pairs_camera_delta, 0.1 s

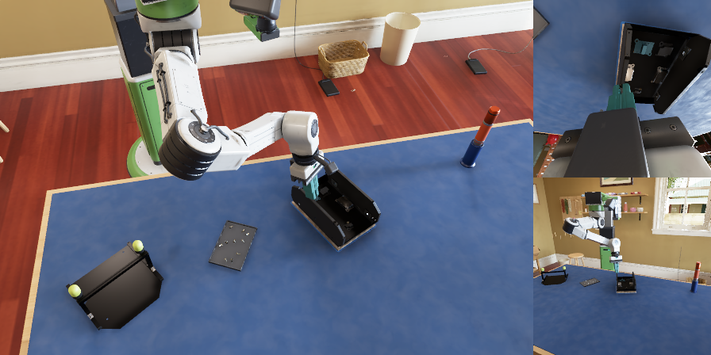R 127 43 1204, 18 75 63, 59 -60 54, 5. Base. Camera 1819, 0 -66 -75

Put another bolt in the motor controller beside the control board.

position x=+13 y=-9 z=+4 rotation rx=-6.8 ry=-11.7 rz=-8.4 grip=-5
